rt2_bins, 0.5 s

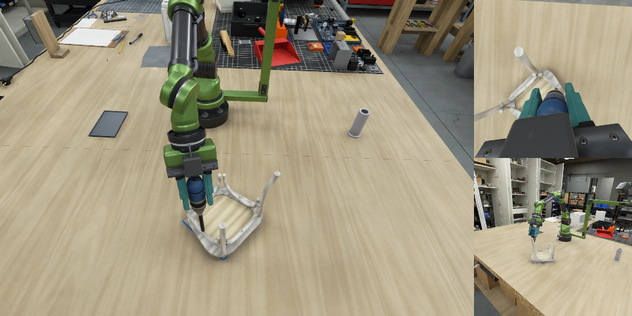R 536 39 199, 38 11 -92, 27 -96 0, 38. Camera 835 110 656, -68 1 -73, -2 100 3

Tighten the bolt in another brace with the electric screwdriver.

0 128 128 125 128 128 128 176
